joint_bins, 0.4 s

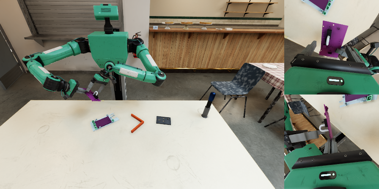R joints 81 42 -88 91 -45 84 12, 525 -120 1005, -55 56 -62, 27 -58 -77, 2. L joints 63 27 -67 120 59 -72 -40, 509 -56 1008, 27 -58 -77, 73 -39 55, 102. Torso joints 652. Base. Camera 1297 273 1510, -83 2 -56, 1 100 1

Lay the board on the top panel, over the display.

128 128 128 128 128 128 128 0 125 124 124 122 121 132 126 236 128 128 128 128
